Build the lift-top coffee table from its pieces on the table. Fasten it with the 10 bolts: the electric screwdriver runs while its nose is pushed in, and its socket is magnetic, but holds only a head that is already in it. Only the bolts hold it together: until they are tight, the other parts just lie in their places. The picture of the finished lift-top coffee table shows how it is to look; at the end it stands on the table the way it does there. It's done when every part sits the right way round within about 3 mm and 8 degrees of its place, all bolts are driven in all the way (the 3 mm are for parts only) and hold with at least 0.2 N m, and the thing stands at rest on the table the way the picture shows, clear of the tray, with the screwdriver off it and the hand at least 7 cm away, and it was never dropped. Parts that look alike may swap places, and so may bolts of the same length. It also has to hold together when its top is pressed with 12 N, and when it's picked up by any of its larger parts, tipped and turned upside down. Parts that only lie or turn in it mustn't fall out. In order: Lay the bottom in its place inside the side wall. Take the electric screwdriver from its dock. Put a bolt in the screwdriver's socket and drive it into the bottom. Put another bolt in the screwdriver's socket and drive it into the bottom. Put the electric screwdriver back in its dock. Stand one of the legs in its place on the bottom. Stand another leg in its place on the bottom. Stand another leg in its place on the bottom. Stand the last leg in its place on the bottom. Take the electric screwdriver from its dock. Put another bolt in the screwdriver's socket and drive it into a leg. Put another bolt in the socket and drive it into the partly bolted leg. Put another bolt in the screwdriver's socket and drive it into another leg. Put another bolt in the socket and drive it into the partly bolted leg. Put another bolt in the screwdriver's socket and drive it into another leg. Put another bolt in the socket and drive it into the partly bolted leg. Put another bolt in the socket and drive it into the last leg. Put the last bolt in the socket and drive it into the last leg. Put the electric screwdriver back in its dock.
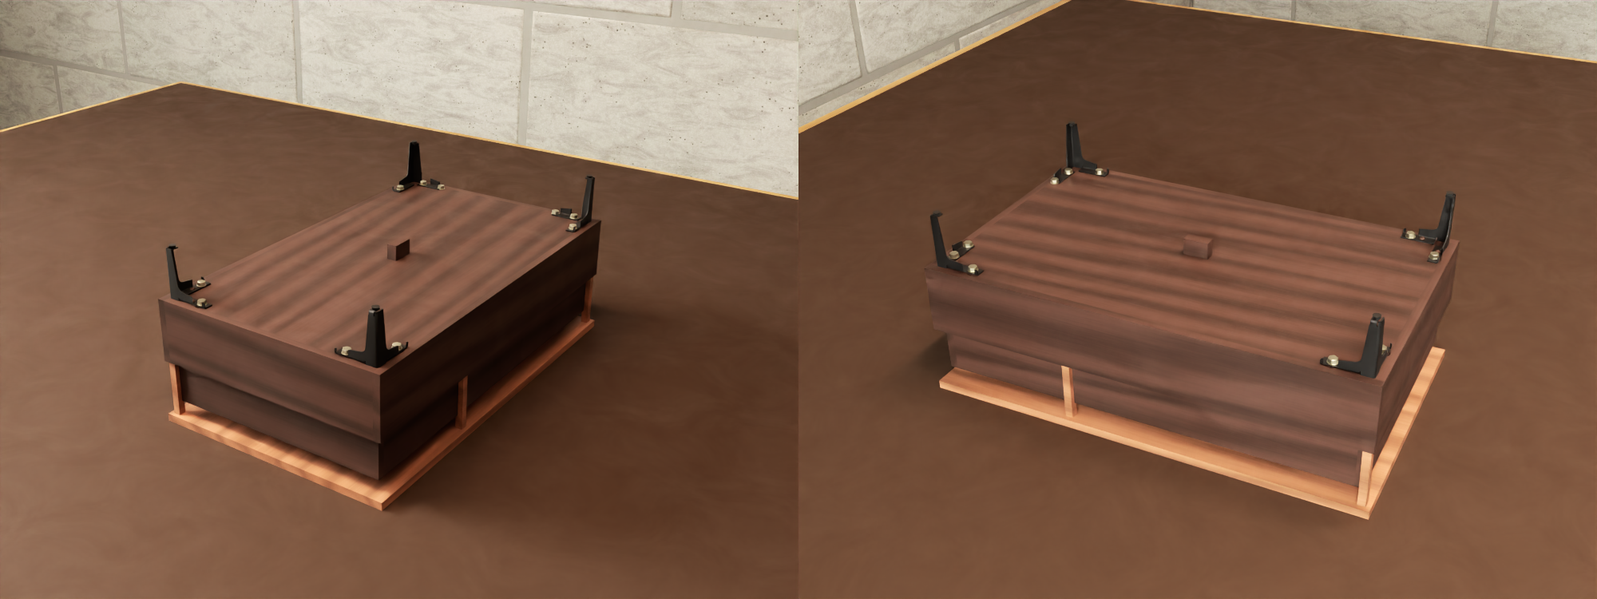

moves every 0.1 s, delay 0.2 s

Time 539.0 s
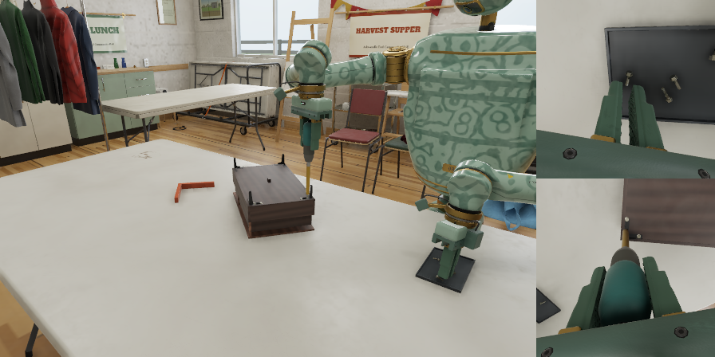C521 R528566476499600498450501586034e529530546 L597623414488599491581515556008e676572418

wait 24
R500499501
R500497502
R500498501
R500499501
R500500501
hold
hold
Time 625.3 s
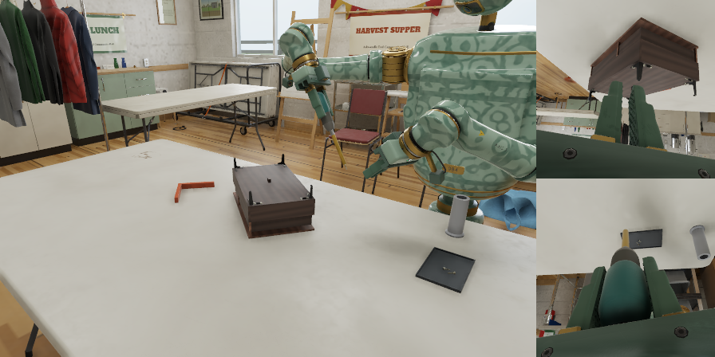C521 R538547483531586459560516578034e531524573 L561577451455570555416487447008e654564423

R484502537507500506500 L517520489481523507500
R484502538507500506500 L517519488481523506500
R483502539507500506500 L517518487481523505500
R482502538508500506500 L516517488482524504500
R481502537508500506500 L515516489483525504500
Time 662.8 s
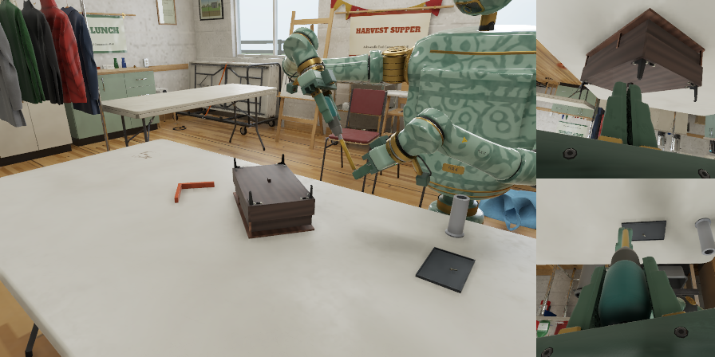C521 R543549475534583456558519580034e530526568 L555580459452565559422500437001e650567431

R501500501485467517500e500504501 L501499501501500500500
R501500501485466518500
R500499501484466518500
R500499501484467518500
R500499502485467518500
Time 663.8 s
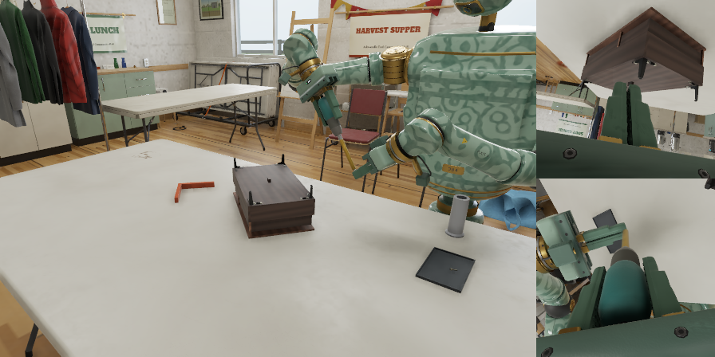C521 R543549476535581454451558565034e530531567 L555579459452565559422500437001e650567431

R500499500502505498500
hold
hold
hold
hold
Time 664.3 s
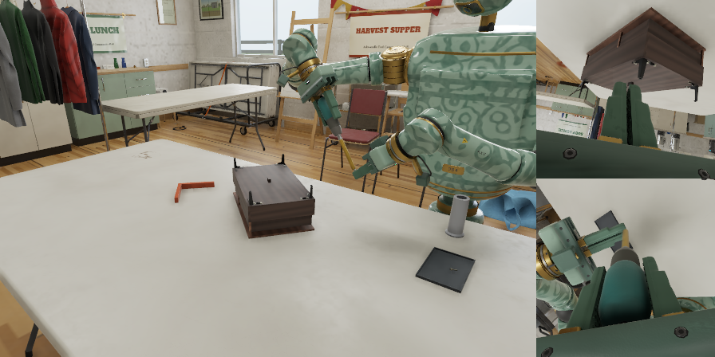C521 R542549476535581454460558571034e530531567 L555579459452565559422500437001e650567431

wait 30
R500499500501502500500
R500499500507514493500
R500499500513527486500
R500499500515533483500 L501499500
R500499500515534483500
R501499500515534483500
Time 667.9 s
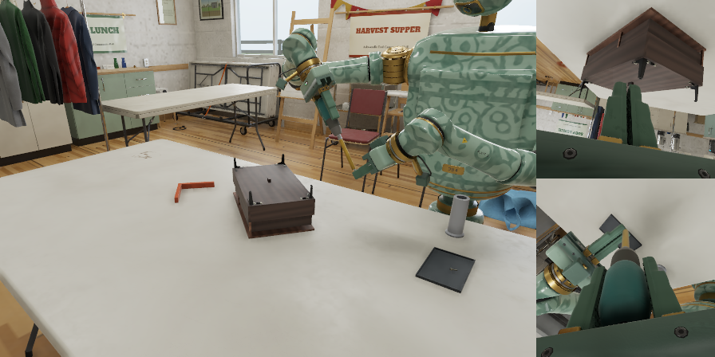C521 R542549476536582455489552585034e530529567 L555579459452565559422500437001e650567431

R502499501515533482500 L500499500
R501499501516533482500
R501499500515530483500
R501498500507516491500 L500499501
R501498500500501500500 L500498502
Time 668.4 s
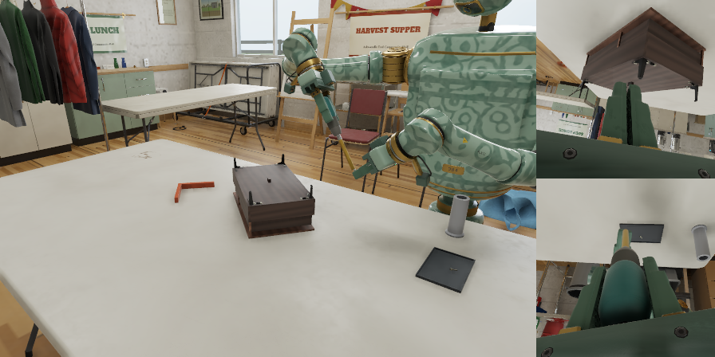C521 R542549475535583456557518580034e530526568 L555579459452565559422500437001e650567431

R501499501497494503500 Le499501504
R501499500496493503500
R501500500497495502500
R501500500499498501500
hold
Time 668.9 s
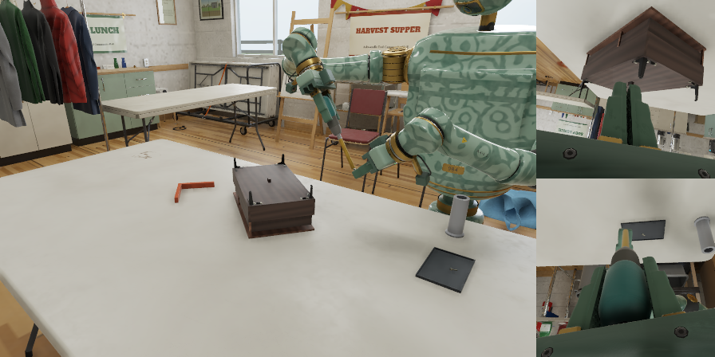C521 R542549475535583456559517579034e530525569 L555579459452565559422500437001e650567432

hold
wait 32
L501501501
L501503501
hold
L500500500
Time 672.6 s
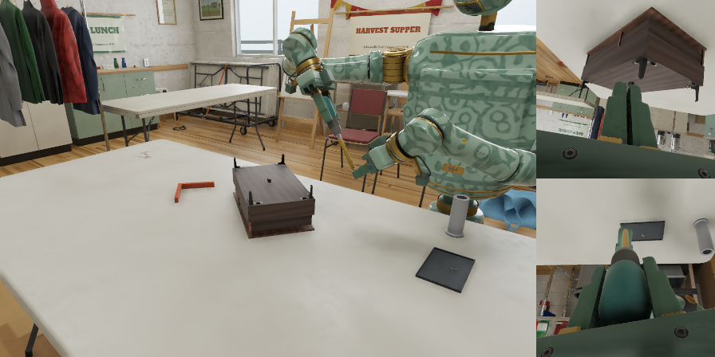C521 R542549475535583456557518580034e530525569 L555580459452565559422500437001e650568432

L501498500
L502497500
L502498501
L500499502
L498500502
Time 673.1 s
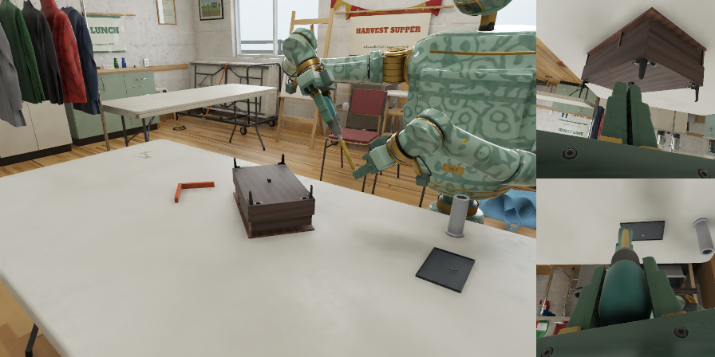C521 R542549475535583456557518580034e530525568 L555580459452565559422500437001e650568432

L497500500
L500499499
R502499500498497501500 L502499500
R502499500493484508500
R501499500487472515500
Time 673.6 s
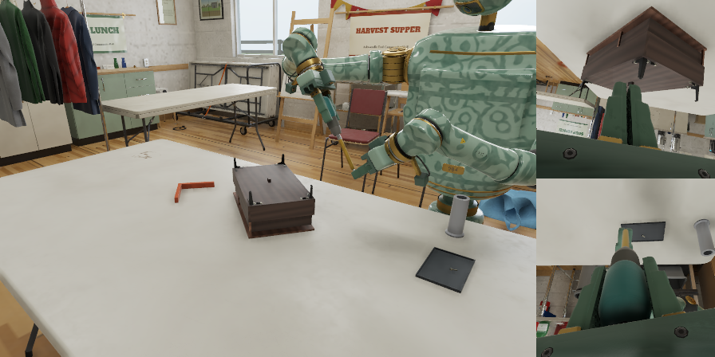C521 R542549475534583456557519580034e530525568 L555580459452565559422500437001e650567432

R501499501484467517500
R501499501484467517500
R501499500484467518500
R500499500484466518500e500505499
R500499500484466518500
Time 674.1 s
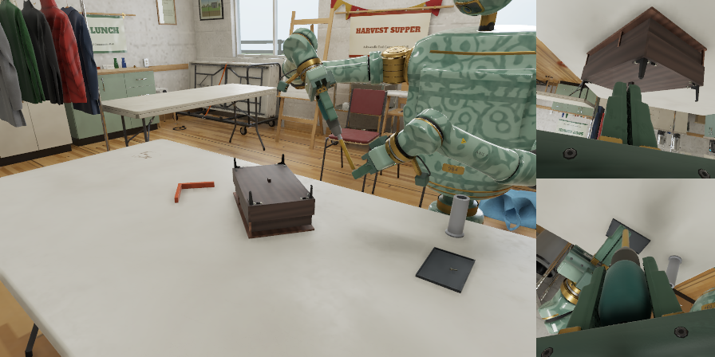C521 R543549476535582455500548588034e530528568 L555580459452565559422500437001e650568432

R500499501486471515500
L501498501
R501498501499501500500 L501497501
R501499500503507497500 L500498500
R500499500503507497500
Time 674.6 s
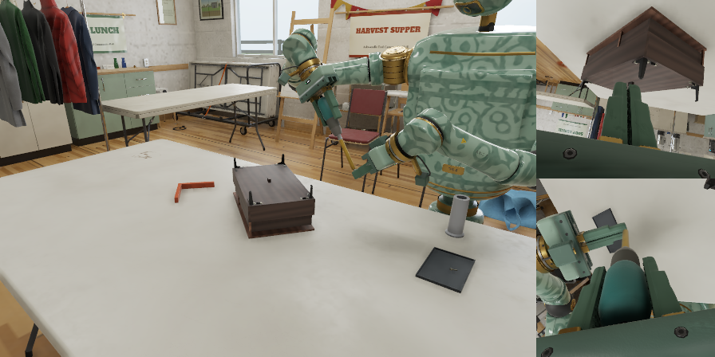C521 R542549476536581454452558565034e530531567 L555579459452565559422500437001e650568432

R500499500502504498500
hold
hold
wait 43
L502500500500500500514
L502501500500500500511
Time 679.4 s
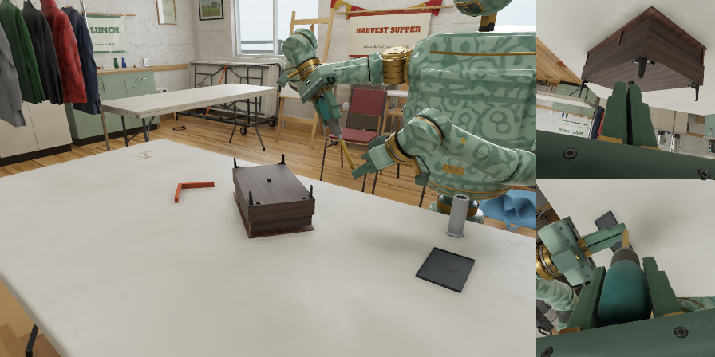C521 R542549476535582454459558571034e530531567 L555579459452565559422500437001e650568432

hold
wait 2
R500498501 L501498500
R500497502 L503496498
R498495504 L507493494499500501500
R495494506501501500500 L511490489499501501503
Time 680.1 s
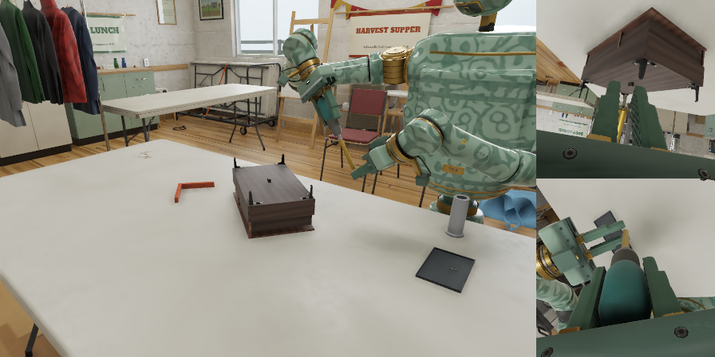C521 R542549476535582454459557571034e530531567 L555579459452565559422500437012e650568431

R490494510502502501500 L516492486496504502500
R484494515503502502500 L519498485491509504497
R477496520505504503500 L520506487486513505500
R472500524506505504500 L520512489483517506500
R469502526507505504500 L519516490482519507500e509503498
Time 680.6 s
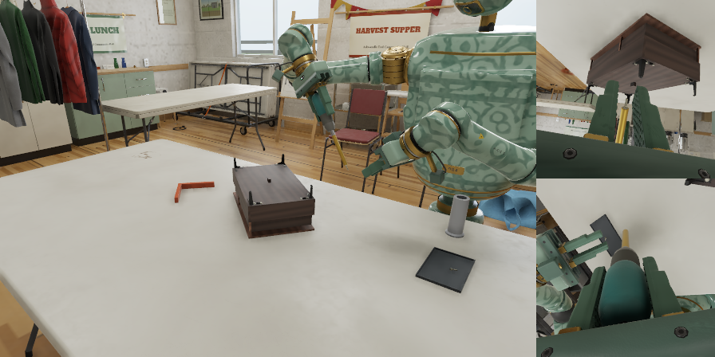C521 R538547481533583456460555574034e530528570 L562576453453567557418492443012e655567426

R468503527507506504500 L518517490482520507500
R468502527507506504500 L519517489482521507500
R469502526508506504500 L521516489482521506500
R469502526508506504500 L521515489483521505500
R469502526507506504500 L521516490483522504500
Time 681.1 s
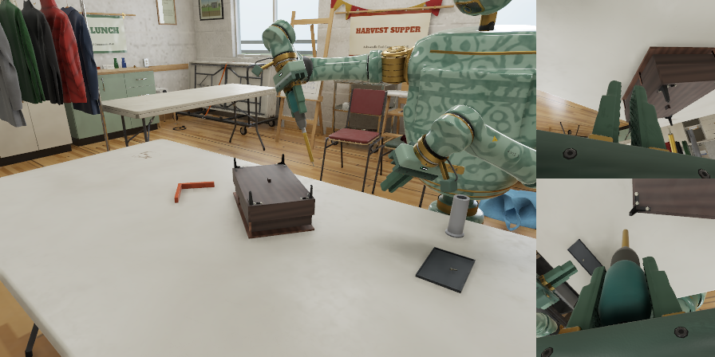C521 R521548495523590464465542584034e532525577 L572585447462579548408467481011e660568423

R468501527507506504500 L521516490484523504500e510504498
R467502526508505505500 L521516489485524503500
R466502525508505505500 L520516488485524502500
R466501525507506504500 L519515488485524502500
R468500526507506504500 L520515488486524501500e509504499
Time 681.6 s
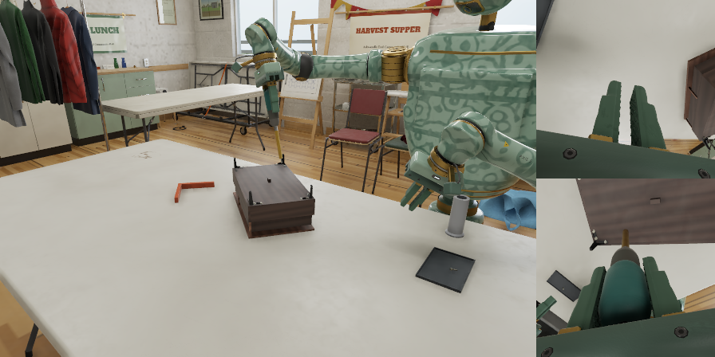C521 R504550510513596476472527592034e532523579 L583594440472589536414460532011e667570421

R469500527508506505500 L520516488487524500500
R470501528508506505500 L520517488488525500500
R470502528507506504500 L520517489488526499500
R472504525507505504500 L520516490488526499500
R475506521506504504500 L519516490489526498500e509505502
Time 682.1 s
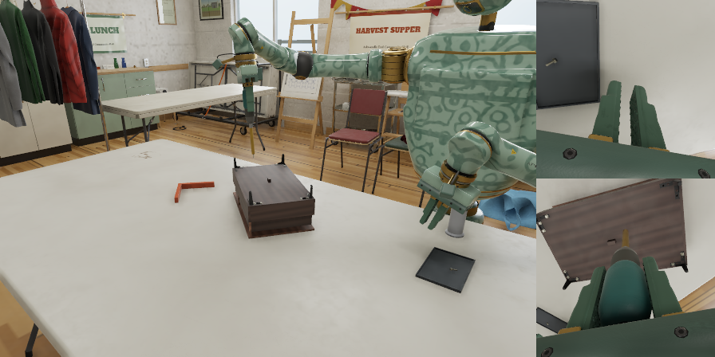C521 R486551524504599489481512598034e532521577 L594603433482596523442471576011e673572420

R482510515505503503500 L520517490490526497500
R490516509503502502500 L520516489490526496500
R495520503501501502500 L520517489491525496500
R498521501 L517518490493522496500
R500518500 L513519493495517496500e506508506
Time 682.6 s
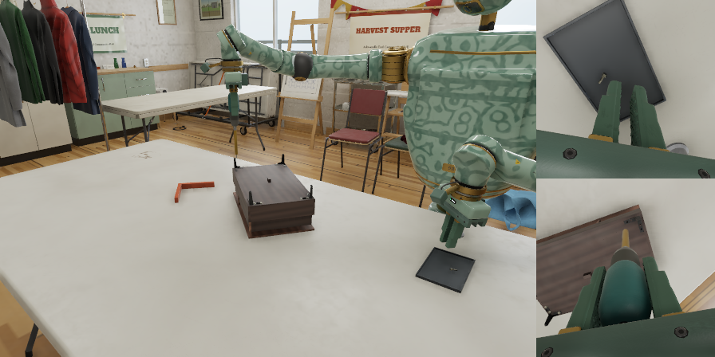C521 R475556535499600498488501599034e531523575 L604612427494599508486491599011e678574420

R501513500 L507518496496510497500
R501507500 L503515498498505499500
R501502501 L501510499
L500505500
hold
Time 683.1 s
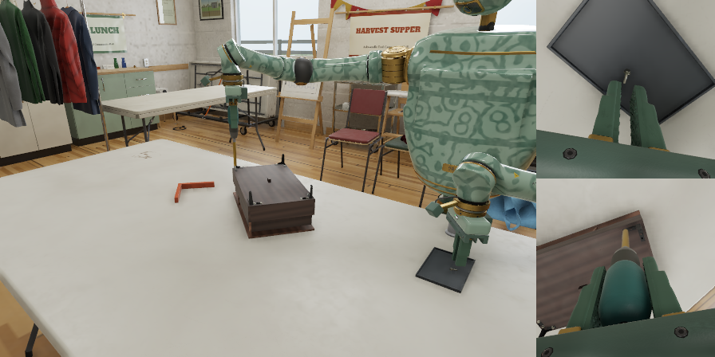C521 R474565535498600499488501599034e532526576 L610622424500600500513500599011e681578422

hold
hold
hold
L501500500
hold
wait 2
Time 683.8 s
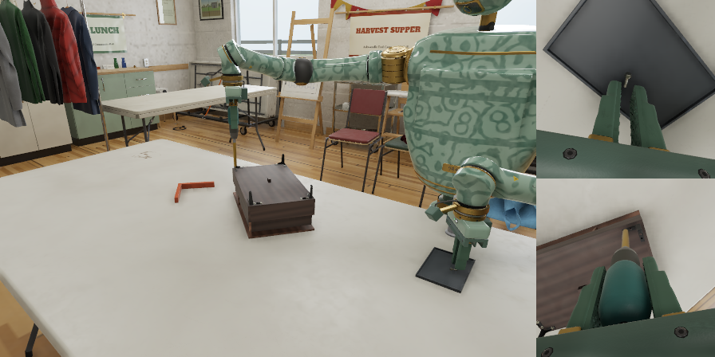C521 R474566535498600498488501599034e532526576 L610624423500600500513500599011e681579423

hold
hold
hold
hold
hold
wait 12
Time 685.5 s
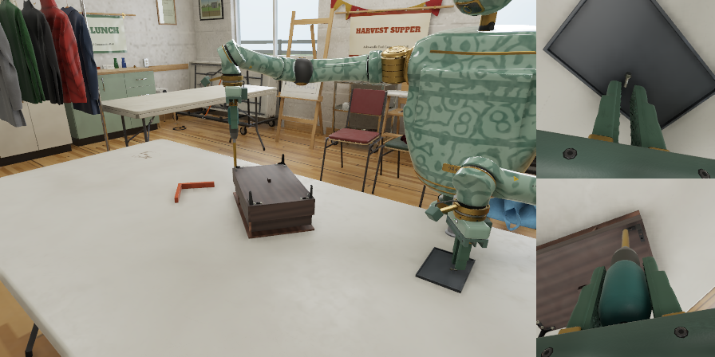C521 R474566535498600498488501599034e532526576 L610624423500600500513500599011e681579423

hold
hold
hold
hold
hold
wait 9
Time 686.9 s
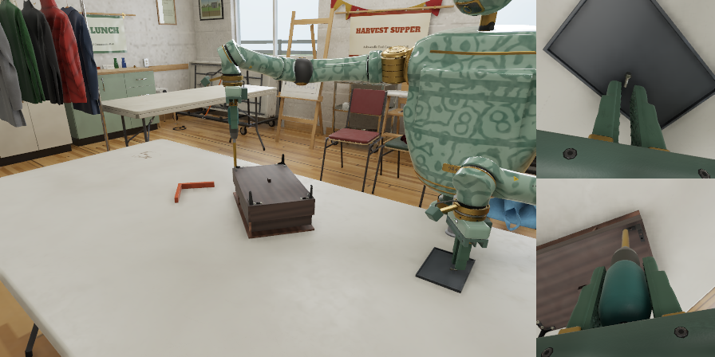C521 R474566535498600498488501599034e532526576 L610624423500600500513500599011e681579423

hold
hold
R501499500
R502500500
R503500501
R502500501
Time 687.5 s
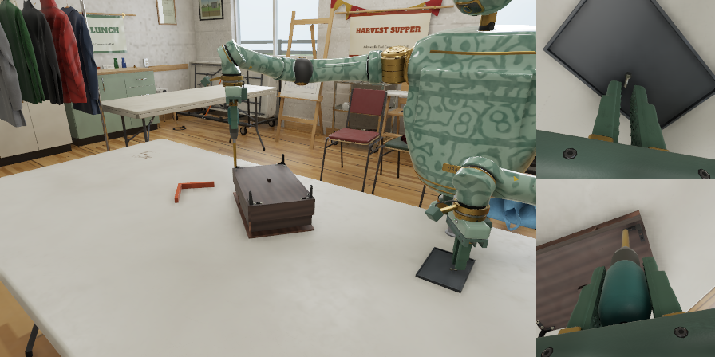C521 R474566535498600498488501599034e532526576 L610624423500600500513500599011e681579423

R501500500
R501500500
hold
hold
hold
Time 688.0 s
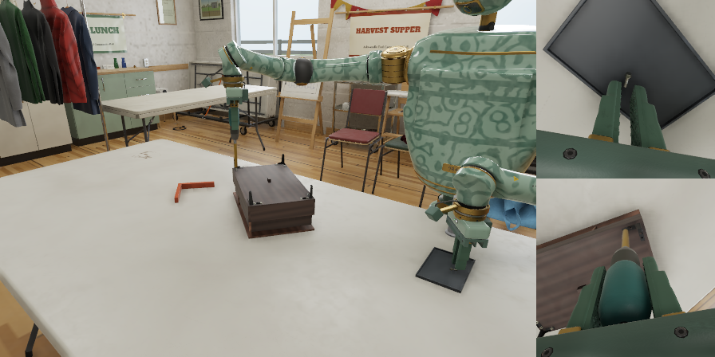C521 R475567535498600498488501599034e532527577 L610624423500600500513500599011e681579423

R501499499
R502499499
R503498501
R503498502
R501500501
R499501501
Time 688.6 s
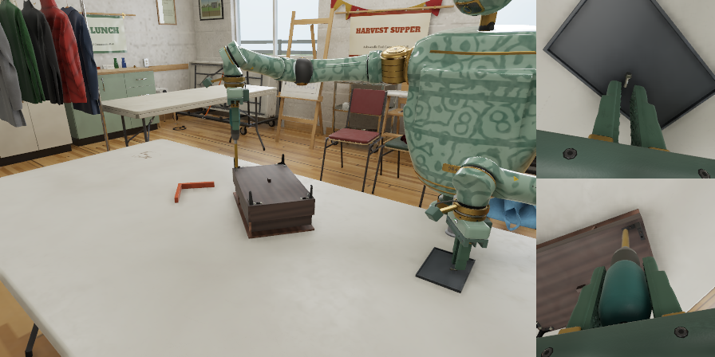C521 R475567535498600499488501599034e532527578 L610624423500600500513500599011e681579423

hold
R500499500
hold
hold
hold
hold
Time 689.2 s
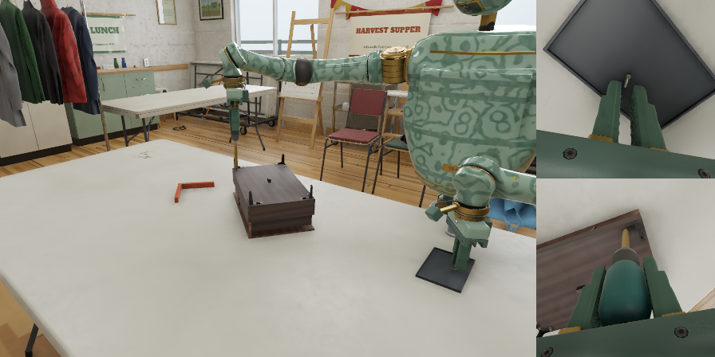C521 R475567535498600498488501599034e532527578 L610624423500600500513500599011e681579423

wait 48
R501499500 L500501500
R501501500 L500504501
R501503501 L500506501
R500504501 L501506500
R500504500 L501505500
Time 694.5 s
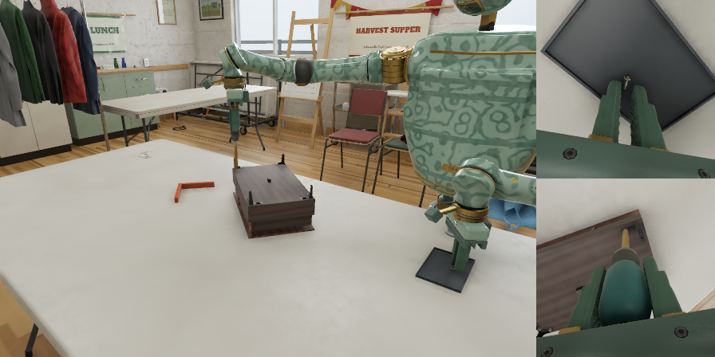C521 R475568535498600499488501599034e532527578 L610624424500600500513500599011e681579423

R501506500 L500503500
R501507500 L500501500
hold
hold
L500500500500499500489
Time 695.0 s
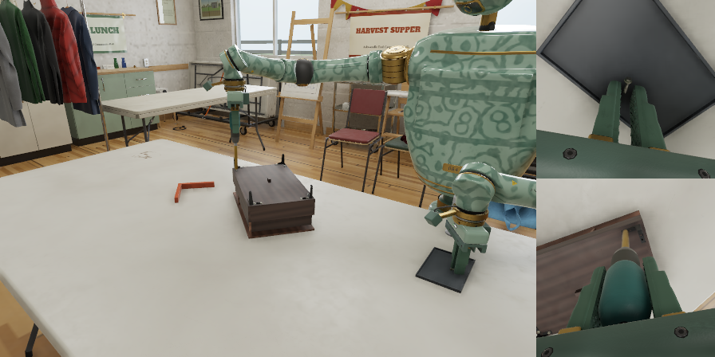C521 R475569535497600498488501599034e533528578 L610627423500600500513500599011e681580424

hold
hold
R500503500
hold
hold
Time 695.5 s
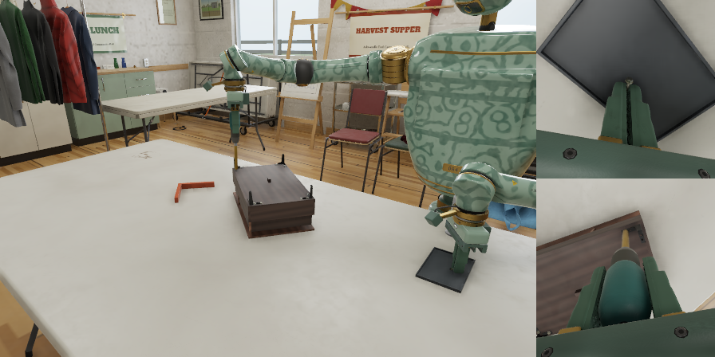C521 R475569535497600498488501599034e533528578 L610627423500600500512500599001e682580424

hold
hold
hold
R501504500
hold
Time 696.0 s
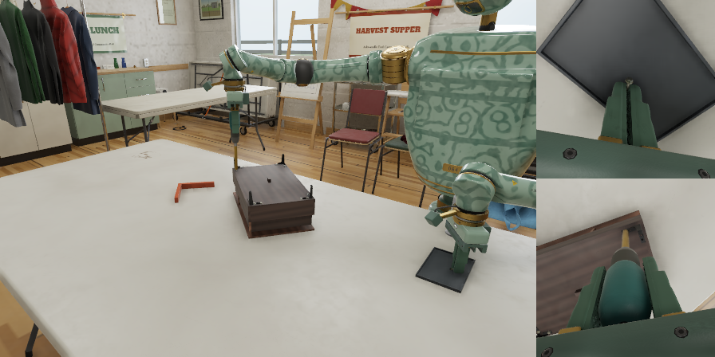C521 R475569535497600499488501599034e532528578 L610627423500600500512500599001e682580424

R501504501
hold
hold
R500504500
hold
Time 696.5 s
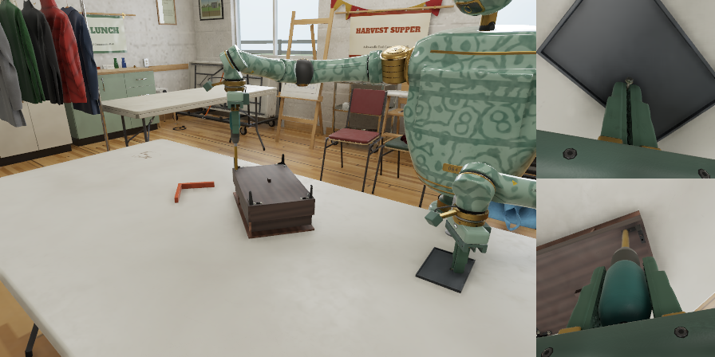C521 R475570535497600498488501599034e533528578 L610627423500600500512500599001e682580424

hold
hold
hold
hold
hold
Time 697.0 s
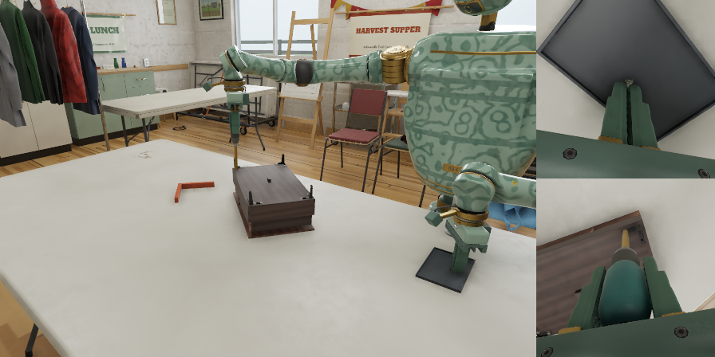C521 R475570535497600498488501599034e533528578 L610627423500600500512500599001e682580424

hold
R501503500
hold
hold
hold
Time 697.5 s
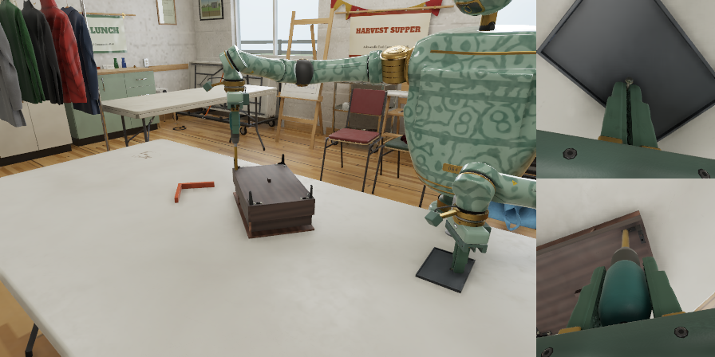C521 R475570535497600498488501599034e533528578 L610627423500600500512500599001e682580424

R500504500
hold
hold
hold
R500503499
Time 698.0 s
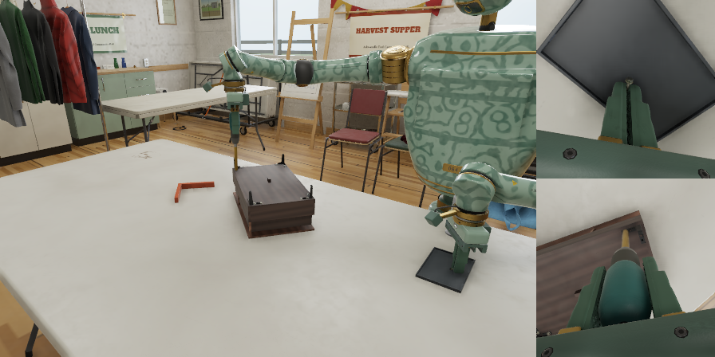C521 R475570535498600498488501599034e532528578 L610627423500600500512500599001e682580424

hold
hold
R501504500
hold
R500504500
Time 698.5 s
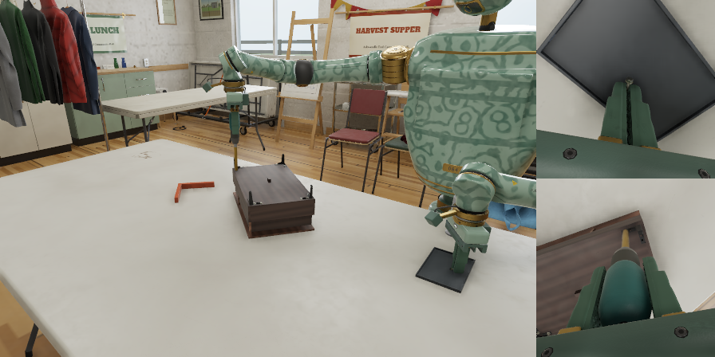C521 R475570535498600499488501599034e532528577 L610627423500600500512500599001e682580424

hold
hold
hold
hold
hold
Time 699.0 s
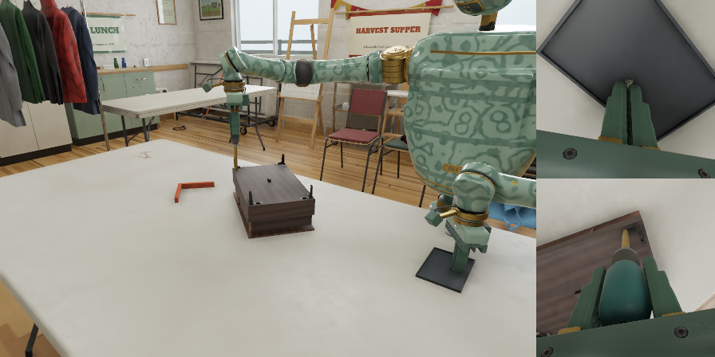C521 R475570535498600499488501599034e532528578 L610627423500600500512500599001e682580424

hold
hold
hold
R501504500
hold
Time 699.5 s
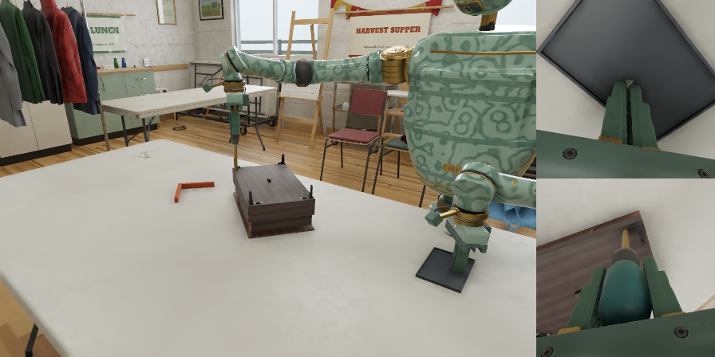C521 R475570535498600499488501599034e532528578 L610627423500600500512500599001e682580424

hold
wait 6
R500503500500499499500
R500501500500497499500
R501491500500496499500
R502476500
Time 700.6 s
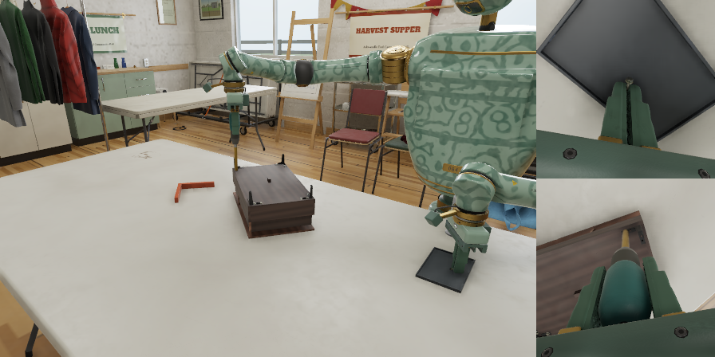C521 R475570535498600499487501599034e532528578 L610627423500600500512500599001e682580424

R503473500500499500500
R502484500
hold
hold
hold
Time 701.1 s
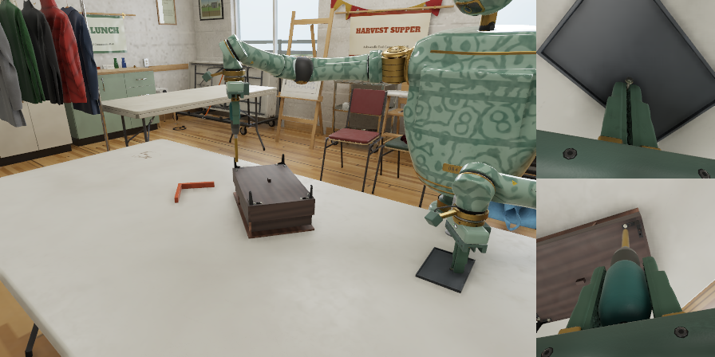C521 R475562535498600499484501599034e532525577 L610627423500600500512500599001e682580424

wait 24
R501497500
R501494500 L500498500
R503490498500501500500 L499495501
R508487493499502499500 L497490502500502501500
R516486487497503497500 L494486504502503502500
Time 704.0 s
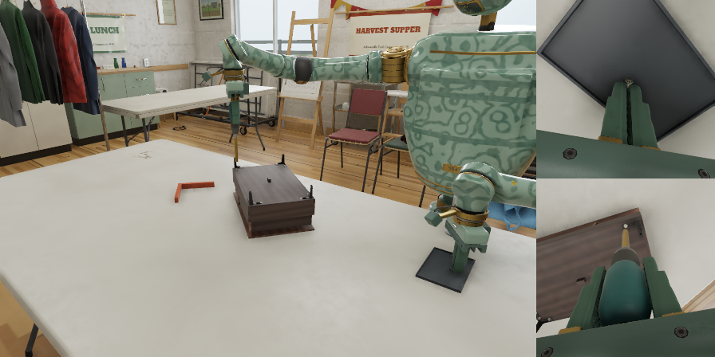C521 R475561535498600499484501599034e532525577 L610627423500600500512500599001e682580424

R524488481495505495500 L487482509504505504500
R531492475494506494500 L479478513506508506500
R534495471494507493500 L474477516508511508500e484498503
R536496469494508493500 L471477518509512510500
R539495468494508493500 L471477519508512511500
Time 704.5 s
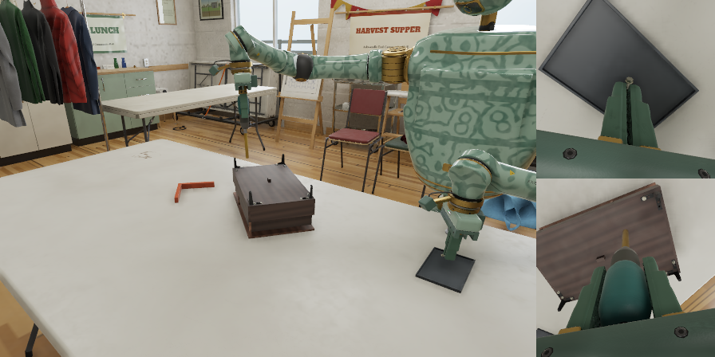C521 R485556526503600492492508599034e532523578 L604618427495600506521495598001e678577423

R541494469493507492500 L471476519508512511500
R540494470493507491500 L470476519508512511500
R538495471494507491500 L469477519507512512500
R537496470494507492500 L469477519506511513500e480499512
R537496470494508492500 L469476519506511513500
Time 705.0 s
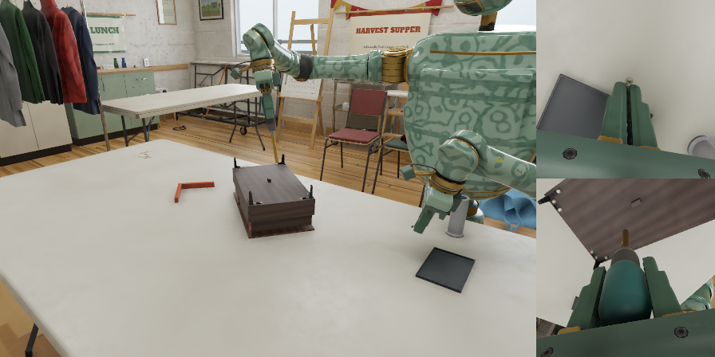C521 R505553509514597479508520598034e532523578 L588606438480595525545486588001e668575426

R538495471494507491500e499500495 L471476519506511513500
R538494471494507491500 L471476519506511514500
R538493469495507491500 L471476519506510514500
R537493469495507490500 L471477518505509514500
R534493470495506491500 L472478515504508514500e481497513
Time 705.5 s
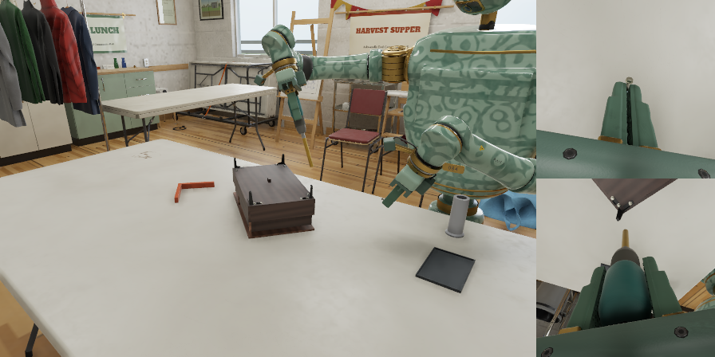C521 R523552494524591467523527593034e532524576 L573594447467585540564488576001e657573432

R531493474496505492500 L477481513503507512500
R523494481497504494500 L484487510502505508500
R513496489497503496500 L491492507501502505500
R506499496
R502499499
